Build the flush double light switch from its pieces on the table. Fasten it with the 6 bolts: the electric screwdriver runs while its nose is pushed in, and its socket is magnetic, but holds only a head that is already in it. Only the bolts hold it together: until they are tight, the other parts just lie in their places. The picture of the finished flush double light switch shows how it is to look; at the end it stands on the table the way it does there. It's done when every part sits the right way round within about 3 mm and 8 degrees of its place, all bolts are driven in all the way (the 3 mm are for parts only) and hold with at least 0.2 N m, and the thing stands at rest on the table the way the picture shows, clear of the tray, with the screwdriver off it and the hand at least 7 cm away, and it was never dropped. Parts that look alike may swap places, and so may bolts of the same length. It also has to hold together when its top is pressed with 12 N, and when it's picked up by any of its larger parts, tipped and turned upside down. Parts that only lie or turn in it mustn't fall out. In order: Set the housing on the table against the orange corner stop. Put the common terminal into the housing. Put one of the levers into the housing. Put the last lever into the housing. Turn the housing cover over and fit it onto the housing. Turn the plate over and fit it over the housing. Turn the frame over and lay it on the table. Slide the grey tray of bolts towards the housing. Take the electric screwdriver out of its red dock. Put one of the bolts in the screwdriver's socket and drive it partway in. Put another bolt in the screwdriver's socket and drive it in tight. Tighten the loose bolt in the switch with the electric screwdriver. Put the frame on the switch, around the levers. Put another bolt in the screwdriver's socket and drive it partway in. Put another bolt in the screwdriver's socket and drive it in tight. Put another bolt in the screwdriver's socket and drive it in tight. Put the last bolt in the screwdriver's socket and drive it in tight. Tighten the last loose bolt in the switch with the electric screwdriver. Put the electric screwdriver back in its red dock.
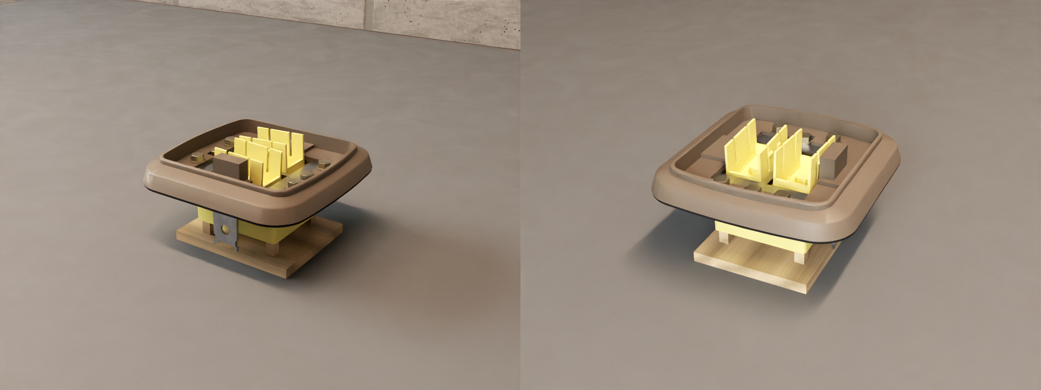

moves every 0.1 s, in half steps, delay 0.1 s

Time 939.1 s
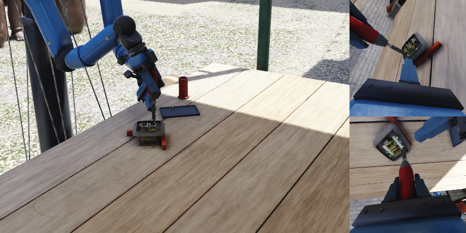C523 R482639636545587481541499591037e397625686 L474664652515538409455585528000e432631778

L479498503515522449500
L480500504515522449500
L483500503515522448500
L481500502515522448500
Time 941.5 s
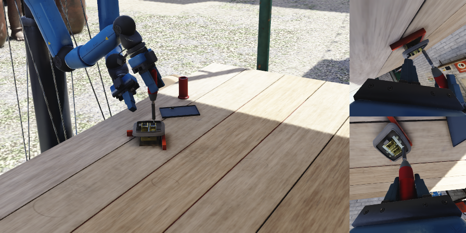C523 R482639636545587481541499591037e397625686 L458663650533548419572432489000e426631777

L497496492515522454500
L498498495509512471500
L498498499502504490500
hold
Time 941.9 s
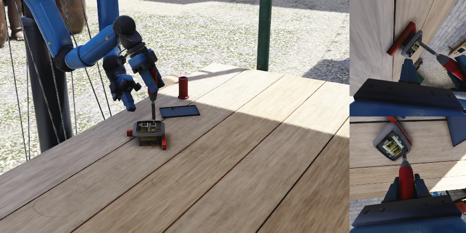C523 R482639636545587481541499591037e397625686 L458662649535547419550417474000e426631776

hold
hold
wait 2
L500500500503502495500
R497496501 L499500497510512474500
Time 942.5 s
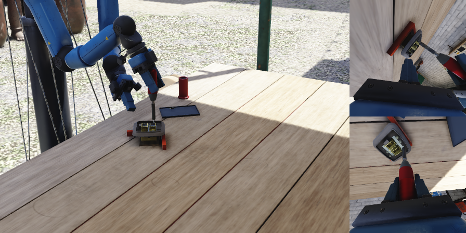C523 R482639636545587481541499591037e397625686 L458662649535546419548417473000e426631776

L498498495516520457500
L497496492516522450500
L498496490517522448500
L501498489517522448500
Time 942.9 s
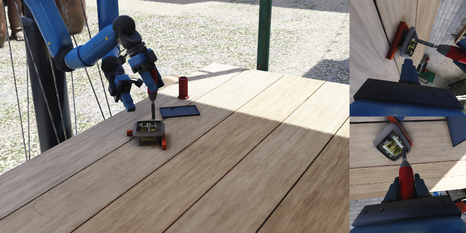C523 R481639636545587481541499591037e397625686 L457662648537544419520410460000e426631775

L501498489517522448500
L502496490519522449500
L503494488517520448500
L506496487517520448500
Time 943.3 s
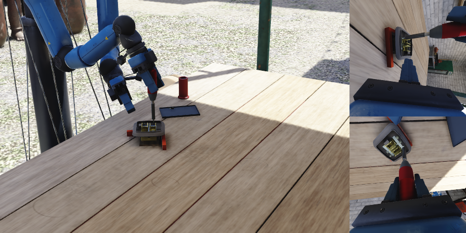C523 R481639636545587481541499591037e397625686 L458661645540541418477418448000e426630773

L506498487519520449500
L509496486517520448500
L509494485517520448500
L513494482517520448500
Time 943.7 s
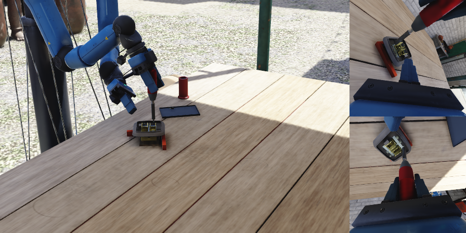C523 R481639636545587481541499591037e397625686 L459661642542536417440442445000e426629770

L519496478516518450500
L529496471516516450500
L535496468516514457500
L537502467511512466500
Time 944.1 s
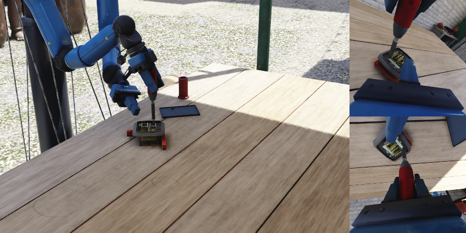C523 R481639636545587481541499591037e397625686 L465660636544530415415483450000e428626762

L538510471509508476500
L526514481504504486500
L513512491501502494500
L503510497
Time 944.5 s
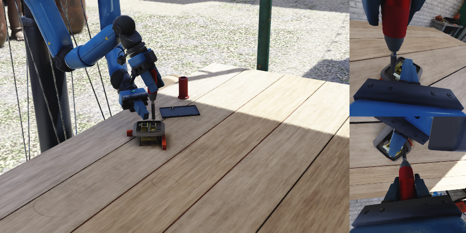C523 R482639636545587481541499591037e397625686 L472662630544528414411499454000e431623756

hold
hold
hold
hold
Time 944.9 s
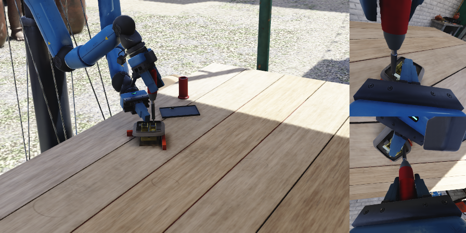C523 R481639636545587481541499591037e397625686 L472663630544527414411500455000e431622755

L500500500
hold
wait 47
R499500502
R499502502
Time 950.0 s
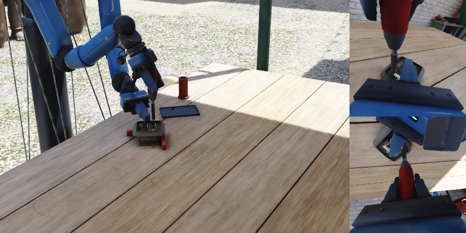C523 R482639636545587481541499591037e397625686 L472663630544527414411500455000e431622755

R500504500
R500506500
R500504500
R500502500
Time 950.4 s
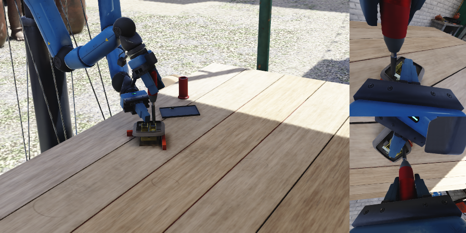C523 R482640636545587481541499591037e396626687 L472663630544527414411500455000e431622755

hold
R501498503
R501498503
R499498502
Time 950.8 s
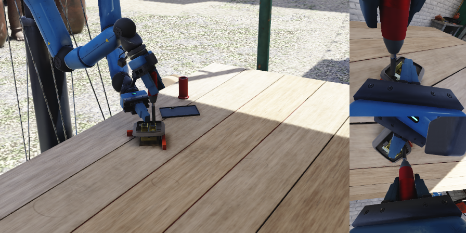C523 R482641636545587481541499591037e396626687 L472663630544527414411500455000e431622755

R498498504
R497498503
hold
R497498501
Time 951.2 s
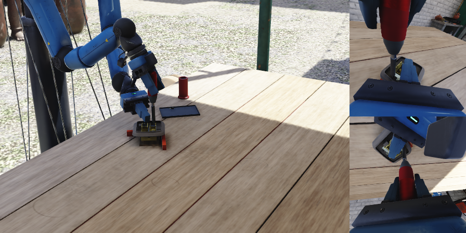C523 R482641636545587481541499591037e396626687 L472663630544527414411500455000e431622755

R498498499
hold
R500498500
hold
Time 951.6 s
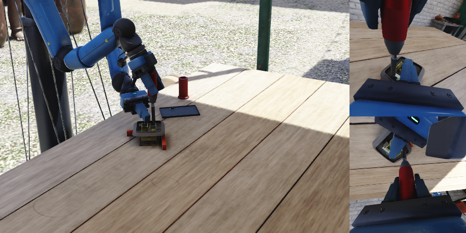C523 R482641636545587481541499591037e396626687 L472663630544527414411500455000e432622755

hold
R499498502
R499500502
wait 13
R499498502
R499500502
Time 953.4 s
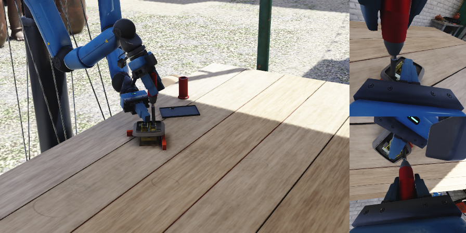C523 R482641636545587481541499591037e396626687 L472663630544527414411500455000e431622755

R500502500
R500502500
R499502502
R499504502
